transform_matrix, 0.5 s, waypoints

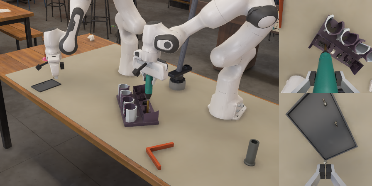R 526 -505 55, 2 8 -100, -52 -85 -8, 2. L 398 121 213, 1 0 -100, 0 -100 0, 36. Camera 1479 1068 888, -65 -61 -46, -70 72 4
right matrix: 0.853 -0.522 0.021 0.526 -0.522 -0.849 0.079 -0.505 -0.024 -0.079 -0.997 0.055; gripper: 0.002
left matrix: 1.000 -0.005 0.015 0.398 -0.005 -1.000 0.000 0.121 0.015 0.000 -1.000 0.213; gripper: 0.036

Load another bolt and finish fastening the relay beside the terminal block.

right matrix: 0.281 -0.958 0.050 0.509 -0.923 -0.256 0.288 -0.459 -0.263 -0.127 -0.956 0.080; gripper: 0.000
left matrix: 1.000 -0.007 0.021 0.398 -0.007 -1.000 0.006 0.121 0.021 -0.006 -1.000 0.210; gripper: 0.026
